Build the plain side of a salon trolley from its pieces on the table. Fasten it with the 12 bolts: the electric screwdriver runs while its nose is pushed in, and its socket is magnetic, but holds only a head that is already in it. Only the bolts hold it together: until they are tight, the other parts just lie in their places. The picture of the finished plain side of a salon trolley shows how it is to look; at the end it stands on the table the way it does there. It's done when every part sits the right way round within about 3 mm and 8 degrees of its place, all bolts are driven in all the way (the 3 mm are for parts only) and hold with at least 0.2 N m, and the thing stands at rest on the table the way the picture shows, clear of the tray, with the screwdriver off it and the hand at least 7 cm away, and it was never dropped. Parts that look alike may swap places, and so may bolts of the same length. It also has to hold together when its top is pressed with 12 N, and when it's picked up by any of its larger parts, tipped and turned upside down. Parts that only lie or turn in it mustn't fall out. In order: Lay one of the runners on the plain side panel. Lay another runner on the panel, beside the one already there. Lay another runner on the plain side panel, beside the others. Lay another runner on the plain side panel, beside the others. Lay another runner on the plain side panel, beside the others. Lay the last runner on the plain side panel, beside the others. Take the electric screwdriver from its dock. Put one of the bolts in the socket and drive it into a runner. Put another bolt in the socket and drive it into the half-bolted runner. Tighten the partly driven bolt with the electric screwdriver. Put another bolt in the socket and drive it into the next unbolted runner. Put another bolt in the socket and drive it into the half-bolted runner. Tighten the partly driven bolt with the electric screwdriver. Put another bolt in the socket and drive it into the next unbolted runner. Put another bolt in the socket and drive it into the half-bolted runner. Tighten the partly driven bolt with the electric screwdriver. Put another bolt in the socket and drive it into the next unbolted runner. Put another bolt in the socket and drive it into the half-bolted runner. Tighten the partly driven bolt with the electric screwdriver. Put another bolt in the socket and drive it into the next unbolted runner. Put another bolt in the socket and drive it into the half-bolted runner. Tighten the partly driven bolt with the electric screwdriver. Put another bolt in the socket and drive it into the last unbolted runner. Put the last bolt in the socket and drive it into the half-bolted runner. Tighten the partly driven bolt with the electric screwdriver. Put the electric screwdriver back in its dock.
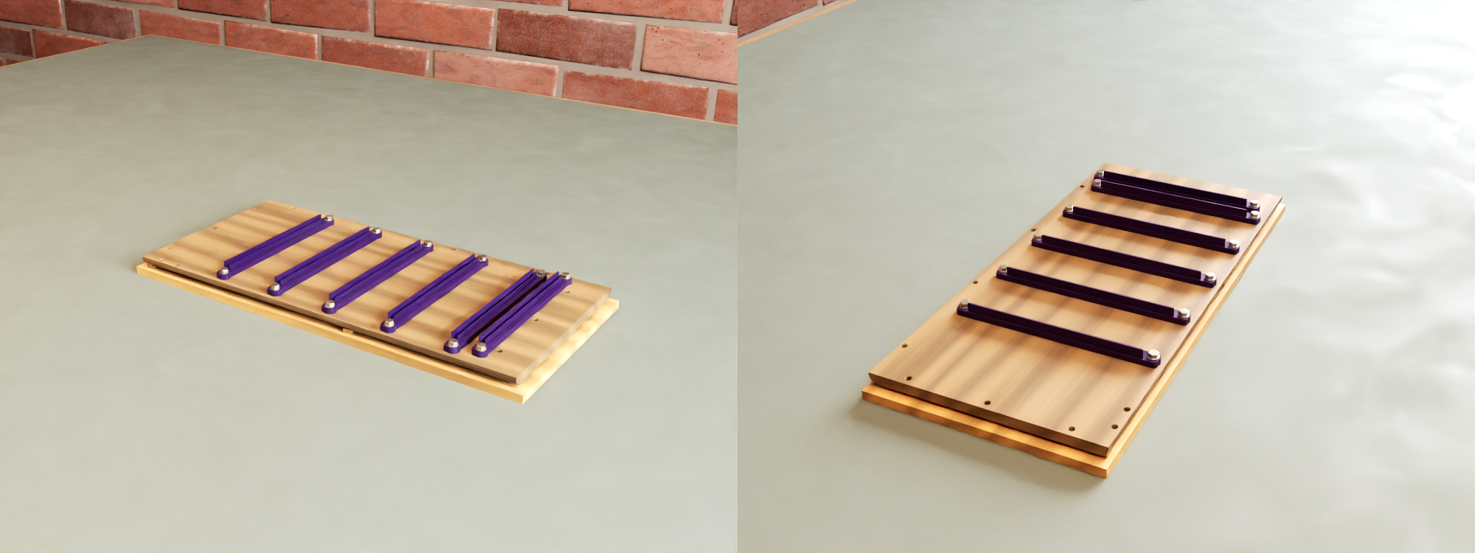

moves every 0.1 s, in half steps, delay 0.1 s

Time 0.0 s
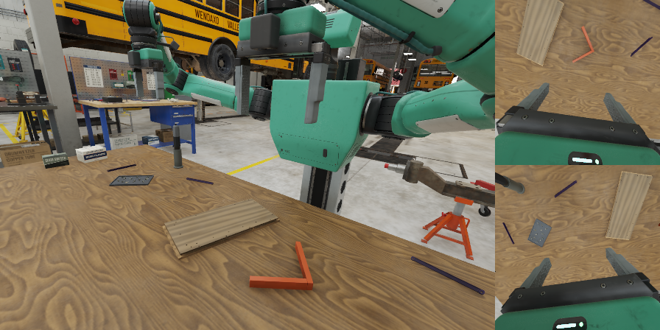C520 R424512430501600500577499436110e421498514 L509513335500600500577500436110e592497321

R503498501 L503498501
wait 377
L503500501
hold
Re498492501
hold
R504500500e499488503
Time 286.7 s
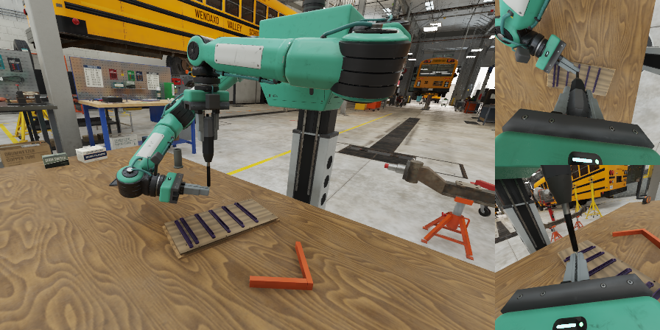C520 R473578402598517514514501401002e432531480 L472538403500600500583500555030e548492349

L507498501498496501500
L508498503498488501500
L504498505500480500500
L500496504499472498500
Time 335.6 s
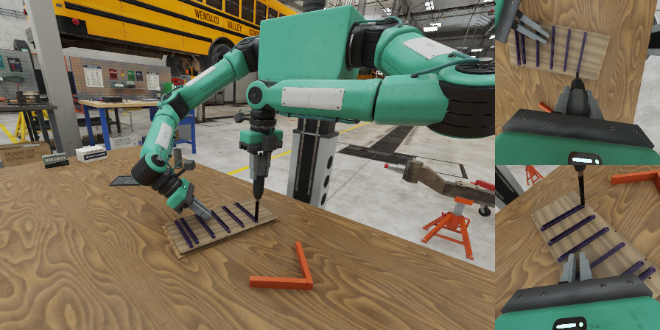C520 R474595396571570509513500401009e427523478 L509561393499600500583501555030e585503339

hold
hold
hold
hold
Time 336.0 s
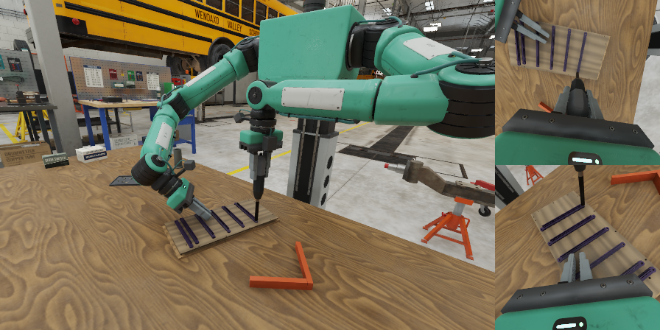C520 R474595396571570509513500401009e427523478 L509561393499600500583501555030e585503339

hold
L503498501
L503492501
hold
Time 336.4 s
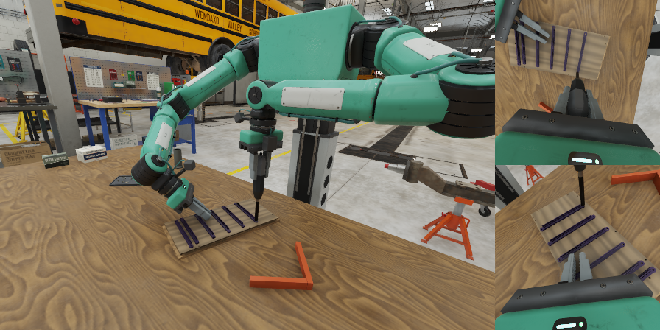C520 R474595396571570509513500401009e427523478 L509561393499600500583501555030e585503338

L503498501
hold
hold
hold
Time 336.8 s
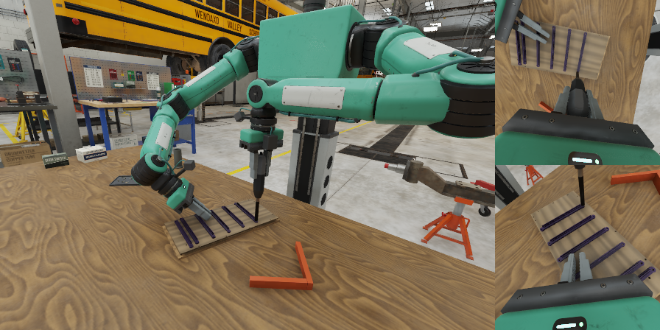C520 R474595396571570509513500401009e427523478 L509560393499600500583501555030e585502338

hold
hold
hold
hold
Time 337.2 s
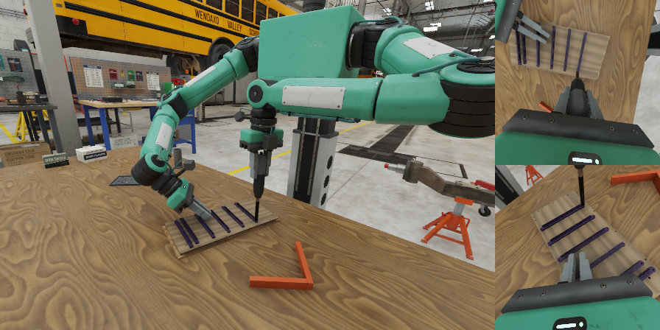C520 R474595396571570509513500401009e427523478 L509560393499600500583501555030e585502338

hold
hold
L501486502
L501472502
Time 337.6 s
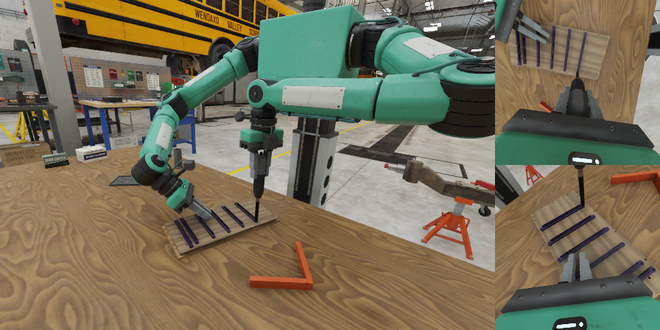C520 R474595396571570509513500401009e427523478 L509560393499600500583501555030e585502338

L501456502
L500448500
L500454500
L501466502
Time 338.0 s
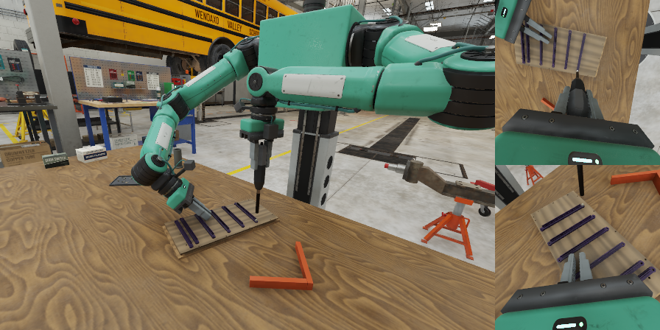C520 R474595396571570509513500401009e427523478 L510551393500600500583500555030e583498337

R501492502 L499480503
R499474503
R486452513504506505500
R469444528511514510500
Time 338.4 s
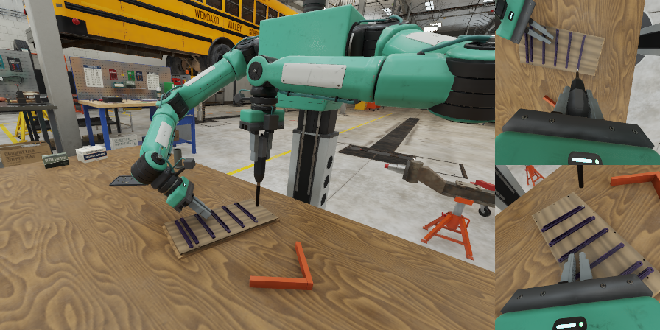C520 R473593396571570509513500401009e426522479 L509548393500600500583500555030e583497337

R450458544519524516500
R433482554525530519500
R424496559526534521500
R424498559524534522500
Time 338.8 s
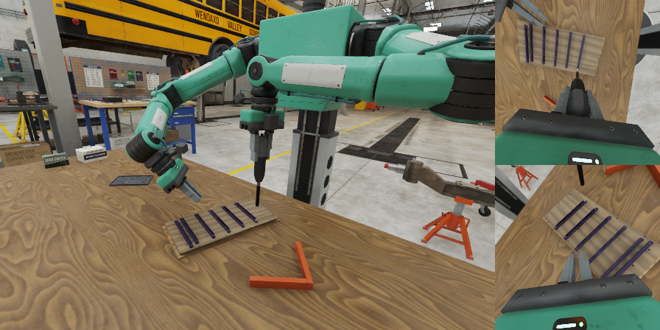C520 R463585405564577508496514401009e417514489 L509548393500600500583501555030e583497337

R424500559524536522500
R422498555522538523500
R424500554519538522500
R426502553518538520500
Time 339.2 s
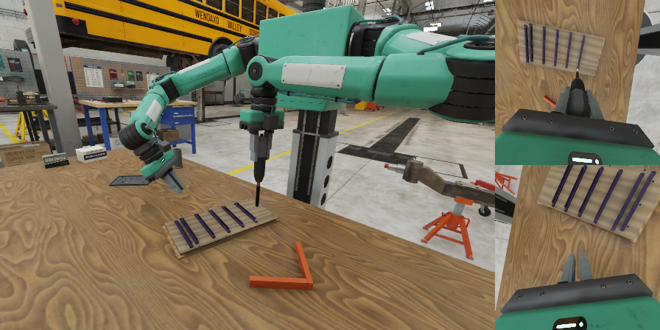C520 R445585417552585506465528410009e411507502 L509548393500600500583500555030e583497337

R424500554518538520500e486468544
R425496556517540521500
R425496556515540522500
R425498556515540522500
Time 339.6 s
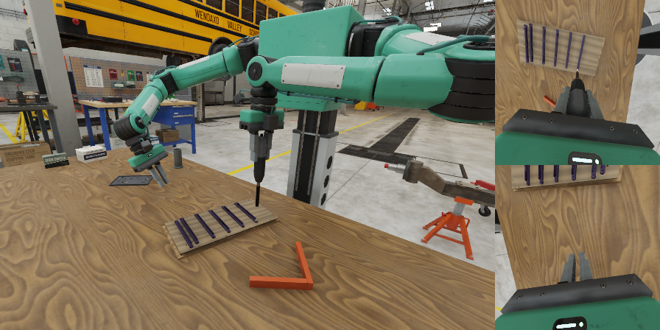C520 R426585431538592504433531433009e408498517 L509548393500600500583500555030e583497337

R425498556512542521500
R423498557510542520500
R425498556510542520500
R425496556508544521500
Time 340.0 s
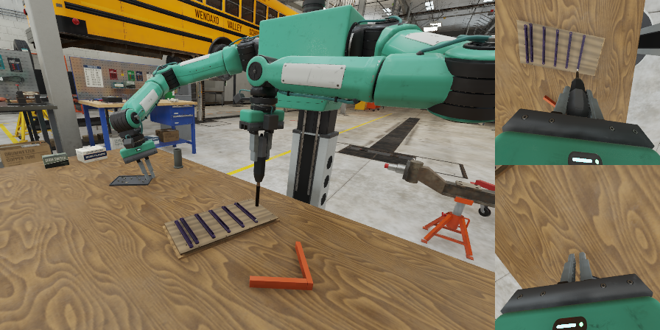C520 R411585442527596503413525457009e408495526 L509548393500600500583500555030e583497337

R427496555505544520500
R425496556505544520500e504478536
R424496554503544521500
R426496553501542520500
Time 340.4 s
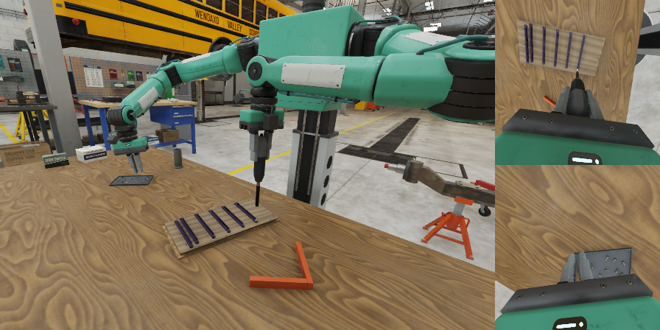C520 R391585456511599501401511495009e409489538 L509548393500600500583500555030e583496337

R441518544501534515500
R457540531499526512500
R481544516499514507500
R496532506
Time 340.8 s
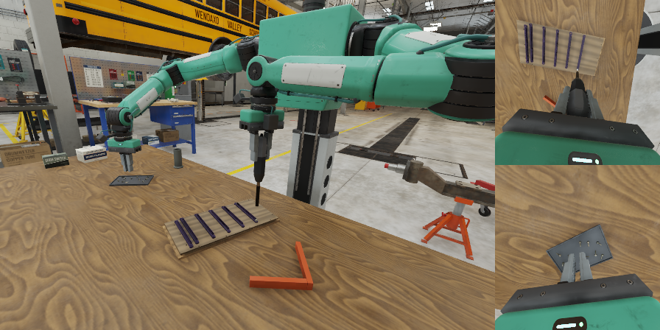C520 R379591465501600499402501519009e410490540 L509548393500600500583500555030e583497337

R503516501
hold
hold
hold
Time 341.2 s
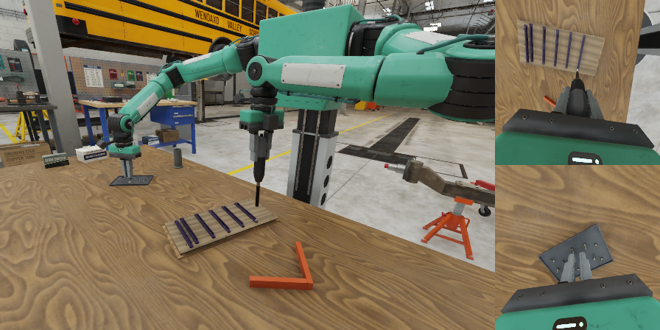C520 R379594465500600499402500519009e410491540 L509548393500600500583500555030e583496337

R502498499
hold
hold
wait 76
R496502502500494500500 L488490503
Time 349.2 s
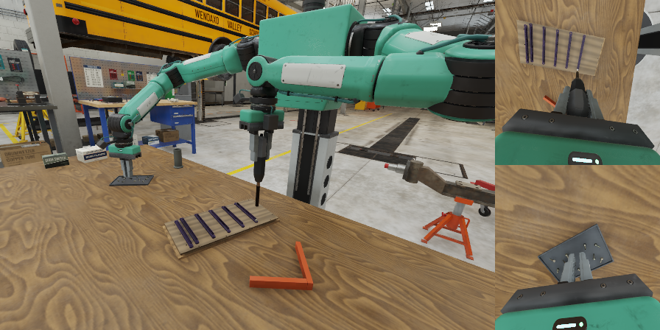C520 R379594465500600499402500519009e410491539 L509548393500600500583500555030e583497337

R486510502502486499500 L471480509
R479518503502482499500 L447470514
R481520502500482500500 L427462519
R487518502500488500500 L417458522
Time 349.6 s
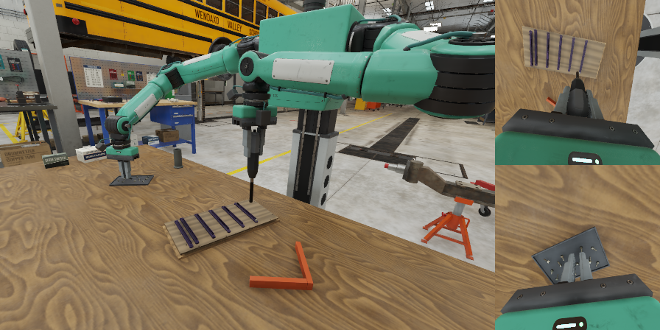C520 R375597465501600500400501509009e410494537 L500544396500600500583500555030e571494339

R498514501 L417458522
R504508500 L420460523
R504502500501500502491 L424462521
L439468516
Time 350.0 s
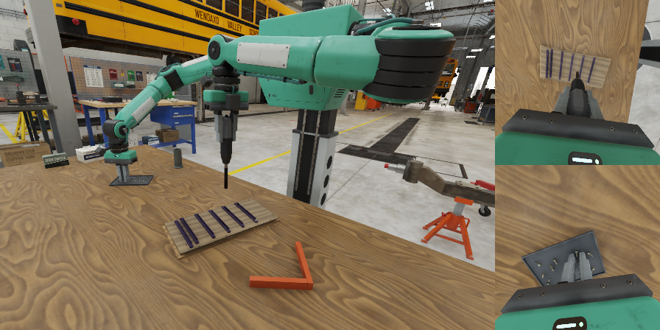C520 R374600465500600500400500505009e410495535 L481535401500600500583500555030e553490345

L460476510
L482484504
L496492502
hold
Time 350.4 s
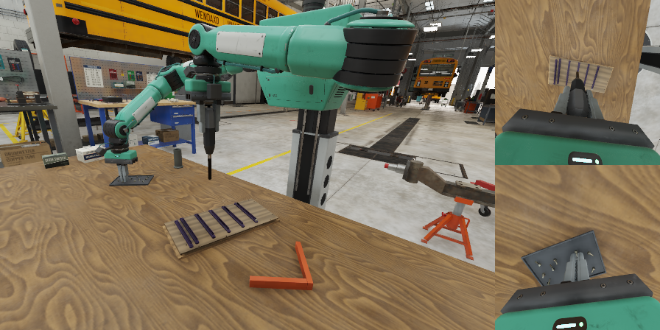C520 R374600465500600500400500505001e410495535 L473531402500600499583500555030e548488348

hold
R503488501
R503468501
R516448492499492494500
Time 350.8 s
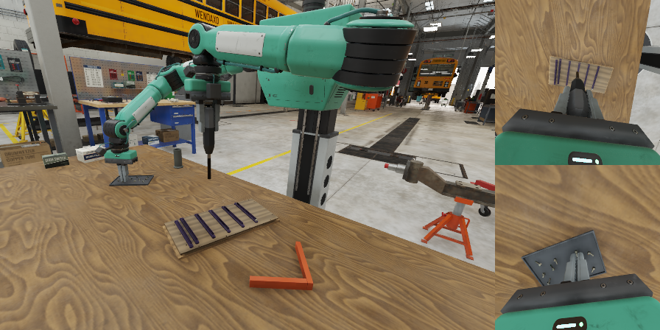C520 R374600465500600500400500505002e410494536 L473532402500600499583501555030e548488348

R537438480500482487500 L504494500
R561450464500472478500
R578474454501464471500e490504460
R584490449499460465500 L502498499
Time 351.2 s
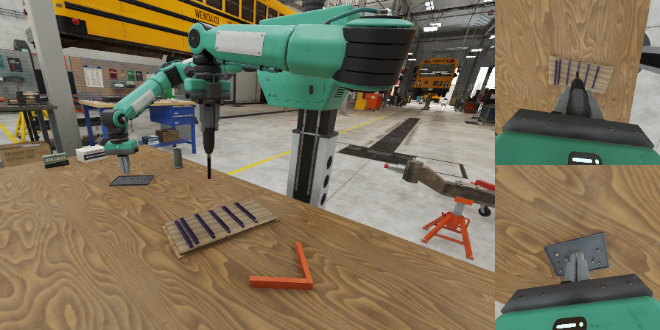C520 R383588460513599501401513489002e409491534 L473531402500600499583501555030e548488348

R585492450496460464500
R589492451492460464500
R592490451490460465500
R591488450487462464500
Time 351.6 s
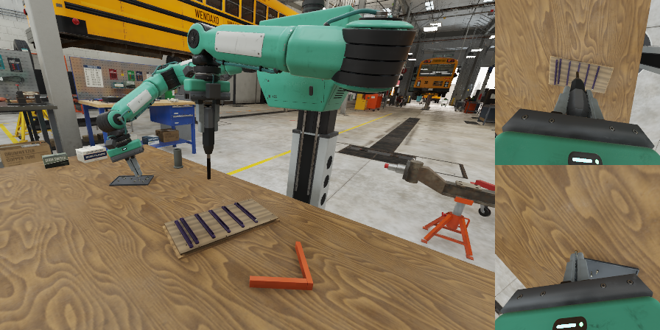C520 R400587450535594505414534462002e408495527 L473532402500600500583500555030e548488348

R589490449485464463500
R587492450483466464500
R588490447480466463500
R589488446478468464500
